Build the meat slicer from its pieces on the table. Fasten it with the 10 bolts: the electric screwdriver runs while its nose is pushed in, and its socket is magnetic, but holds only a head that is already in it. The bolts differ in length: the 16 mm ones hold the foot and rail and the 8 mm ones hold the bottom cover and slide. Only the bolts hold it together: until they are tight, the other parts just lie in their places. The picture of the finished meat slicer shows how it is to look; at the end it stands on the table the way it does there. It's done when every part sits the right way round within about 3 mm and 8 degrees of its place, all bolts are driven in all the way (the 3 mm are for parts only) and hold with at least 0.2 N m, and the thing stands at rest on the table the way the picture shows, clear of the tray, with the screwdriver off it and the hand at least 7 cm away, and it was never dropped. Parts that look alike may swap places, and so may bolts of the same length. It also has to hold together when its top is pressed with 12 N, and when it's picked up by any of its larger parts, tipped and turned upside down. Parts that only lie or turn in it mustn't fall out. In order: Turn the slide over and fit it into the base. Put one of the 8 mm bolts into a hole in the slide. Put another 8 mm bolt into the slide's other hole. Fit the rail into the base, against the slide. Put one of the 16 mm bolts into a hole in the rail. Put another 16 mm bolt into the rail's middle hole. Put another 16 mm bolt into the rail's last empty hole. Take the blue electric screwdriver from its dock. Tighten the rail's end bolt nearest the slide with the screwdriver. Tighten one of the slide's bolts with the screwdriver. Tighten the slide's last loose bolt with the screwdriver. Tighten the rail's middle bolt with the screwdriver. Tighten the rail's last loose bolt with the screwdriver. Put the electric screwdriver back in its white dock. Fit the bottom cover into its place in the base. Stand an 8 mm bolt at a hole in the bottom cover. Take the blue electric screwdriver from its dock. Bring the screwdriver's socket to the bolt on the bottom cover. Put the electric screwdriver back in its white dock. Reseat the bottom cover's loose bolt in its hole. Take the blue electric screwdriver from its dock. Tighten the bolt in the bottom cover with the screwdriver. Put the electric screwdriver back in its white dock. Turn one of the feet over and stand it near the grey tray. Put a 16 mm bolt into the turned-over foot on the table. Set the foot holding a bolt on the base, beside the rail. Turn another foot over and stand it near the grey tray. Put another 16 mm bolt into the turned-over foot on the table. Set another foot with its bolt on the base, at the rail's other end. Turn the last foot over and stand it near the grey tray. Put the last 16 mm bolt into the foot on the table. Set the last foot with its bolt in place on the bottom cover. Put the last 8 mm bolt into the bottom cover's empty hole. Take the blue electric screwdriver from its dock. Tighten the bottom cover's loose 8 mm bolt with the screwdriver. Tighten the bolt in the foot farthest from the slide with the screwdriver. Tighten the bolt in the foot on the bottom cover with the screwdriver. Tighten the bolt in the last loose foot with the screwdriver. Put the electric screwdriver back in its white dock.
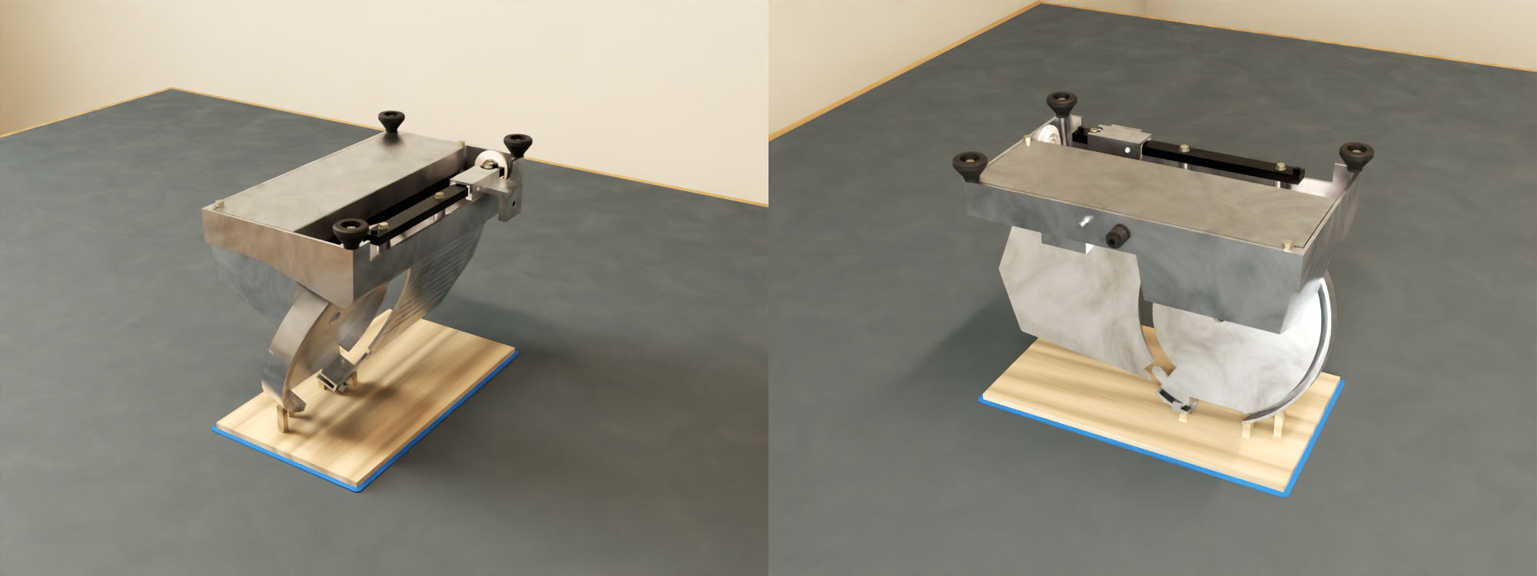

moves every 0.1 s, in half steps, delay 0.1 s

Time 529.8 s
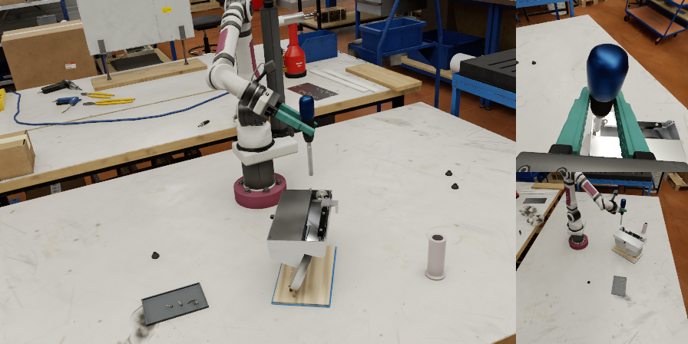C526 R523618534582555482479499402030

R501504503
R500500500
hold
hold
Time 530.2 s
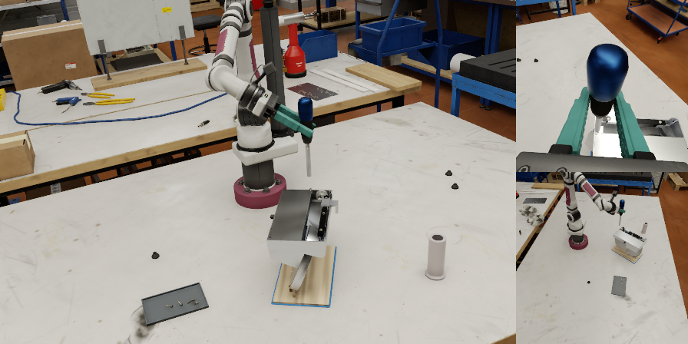C526 R523619535582555482480499402030

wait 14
R500500500
R500504500
R500510500
R499520502
R499530502
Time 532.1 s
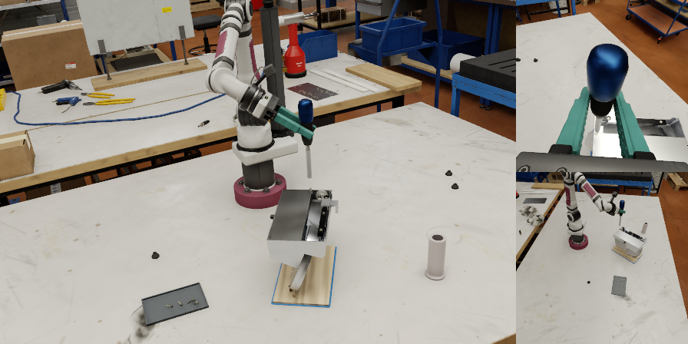C526 R523621535582555482480499402030

R500530500
R500526500
R501518503
R501512503
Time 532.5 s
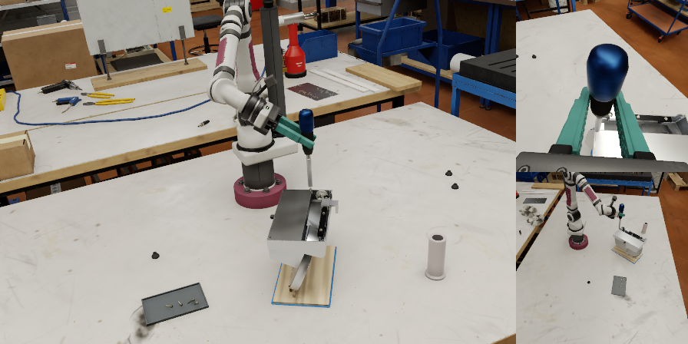C526 R523627535582555482480499402030

R500508500
hold
R500504500
hold
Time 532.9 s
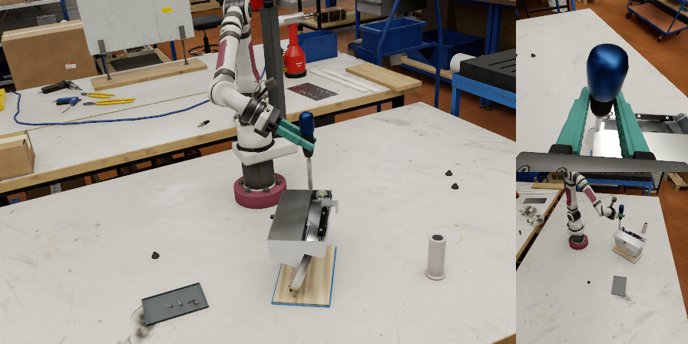C526 R523628535582555482479499402030

hold
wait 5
R500504500
R500506500
hold
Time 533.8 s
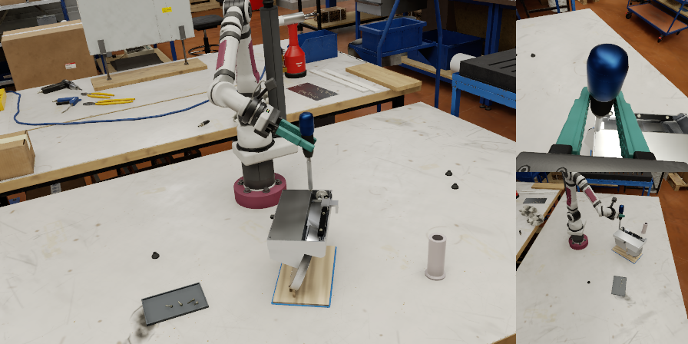C526 R523628535582555482479499402030

R501504503
hold
R500504504504500500500
R500506504
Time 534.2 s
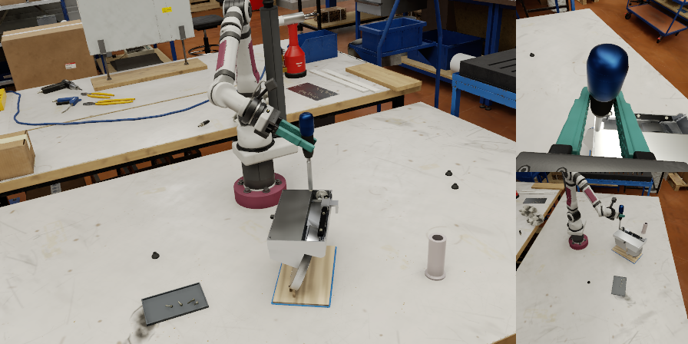C526 R523628535582554481479497402030

hold
hold
R501506503
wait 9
R501504503
R501502503
R501498503
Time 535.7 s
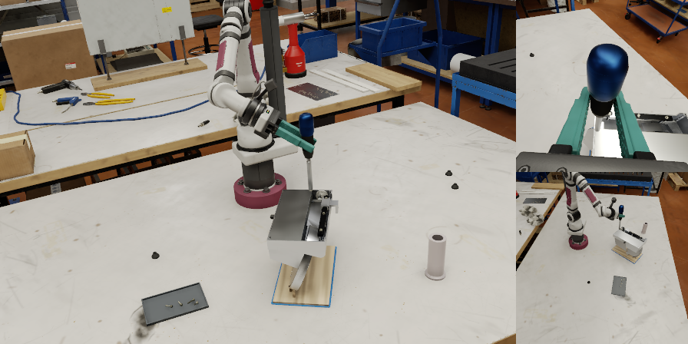C526 R523628535582554481479498402030

R500498504
R500498504
hold
hold
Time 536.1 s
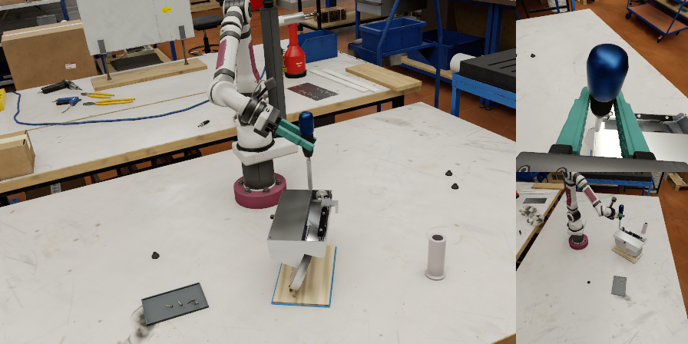C526 R523628535582555482479498402030

hold
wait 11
R501502498
hold
hold
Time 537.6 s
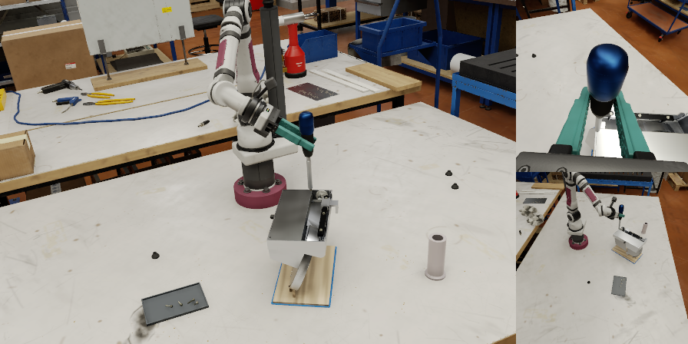C526 R523628535582555483479499402030

R500504500
hold
hold
R502504501
hold
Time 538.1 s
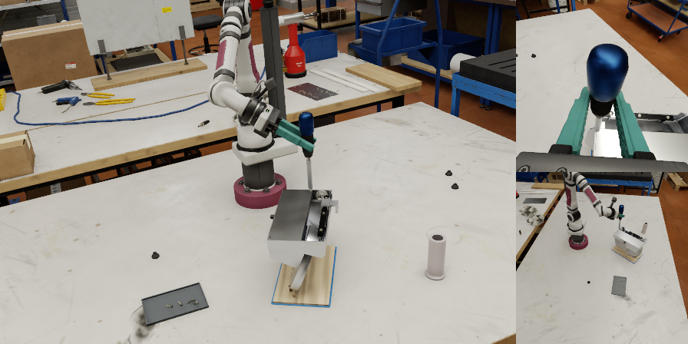C526 R523628535582555482479499402030

hold
hold
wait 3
R502504501
R502506501
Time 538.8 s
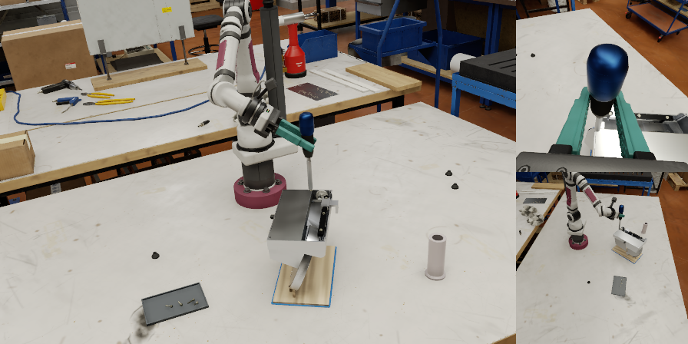C526 R523628535582555482479499402030

hold
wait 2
R501504503
hold
hold
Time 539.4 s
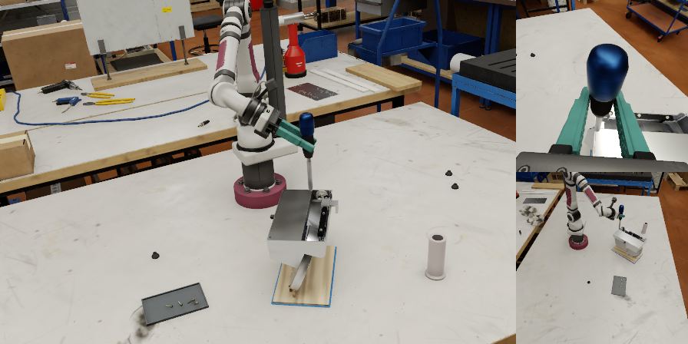C526 R523628535582555482479498402030

R501506503
hold
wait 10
R502506501
hold
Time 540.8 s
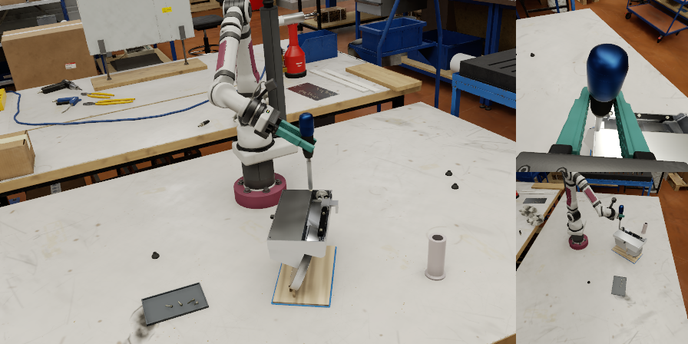C526 R523629535582555482479498402030

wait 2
R501506503
hold
R501504503
hold
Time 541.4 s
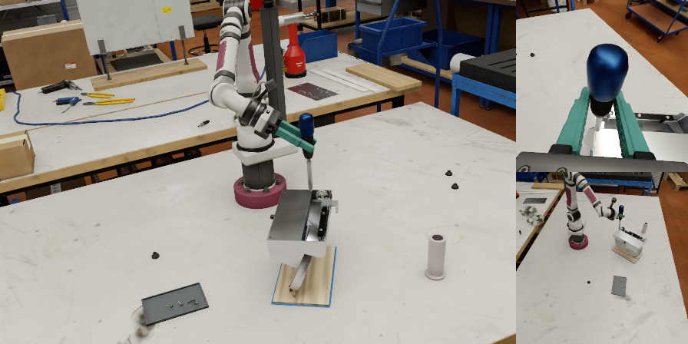C526 R523629535582555482479498402030

R501506503
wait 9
R504506502
hold
R503506504
R503506504
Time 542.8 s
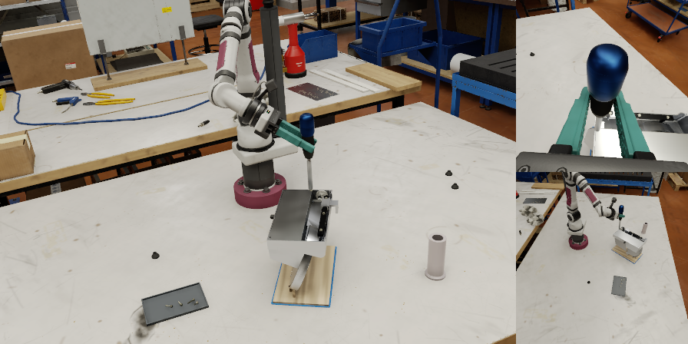C526 R523629535582555482479498402030

R503506504
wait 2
R500506504
hold
R500508504
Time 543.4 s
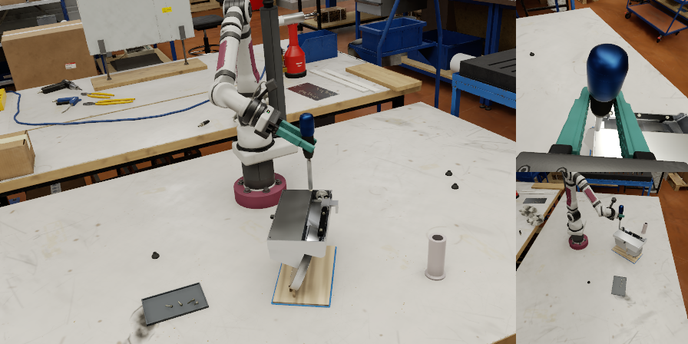C526 R523629535582554481479497402030

hold
R501508503
hold
R499508502
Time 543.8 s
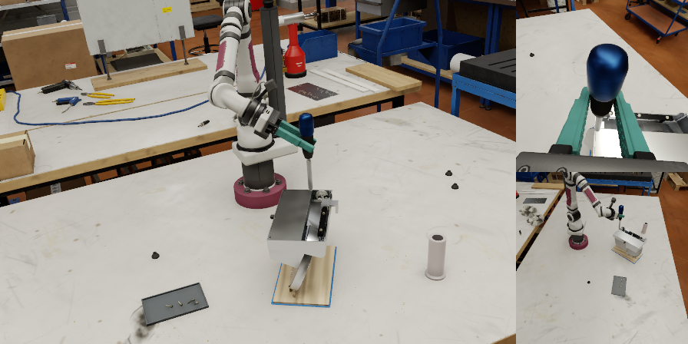C526 R523629535582554481479498402030

hold
R501506503
R502506501
hold
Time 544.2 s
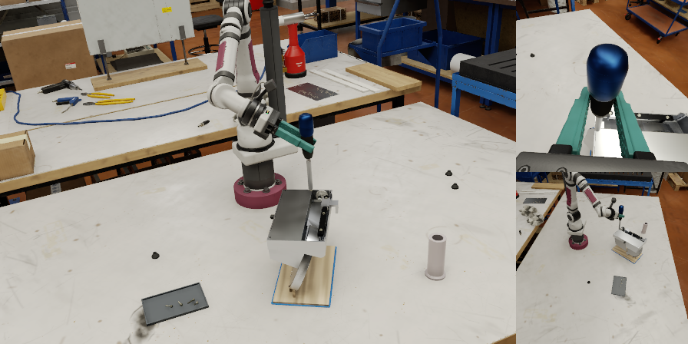C526 R523629535582554482479498402030

R502508501
hold
R502506501
R503506504
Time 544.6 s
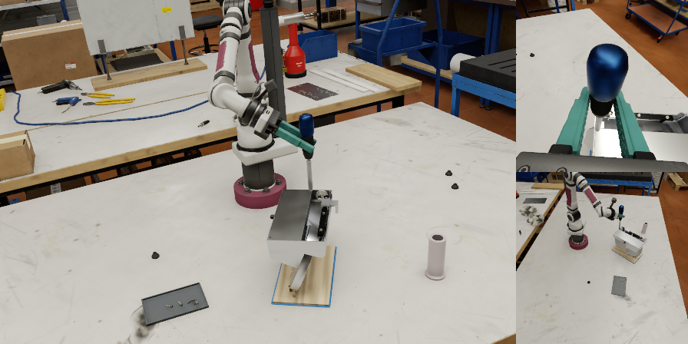C526 R523629535582554482479498402030

hold
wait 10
R501504503
R501500503
R501498503
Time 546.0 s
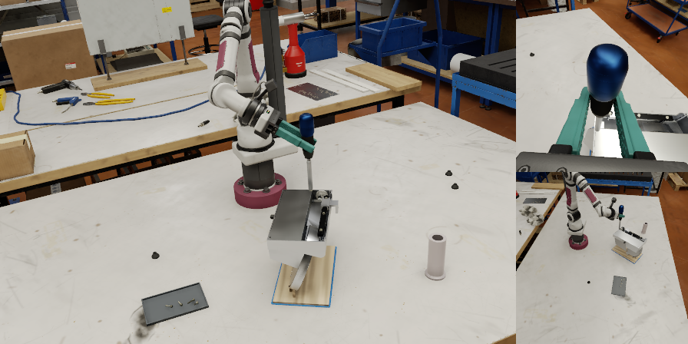C526 R523629535582555481479498402030

R503498504
R501498503
R501498503
hold
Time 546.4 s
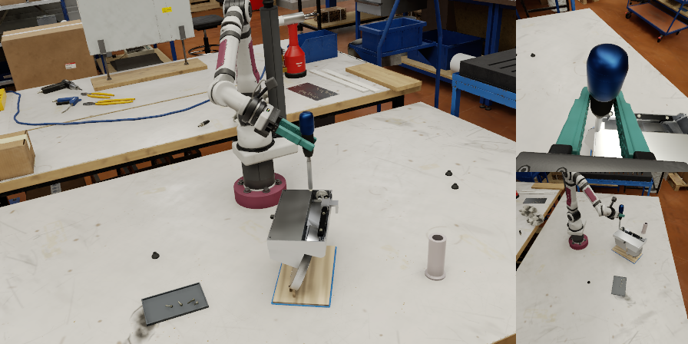C526 R523628535582555482479499402030

hold
hold
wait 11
R501502498
hold
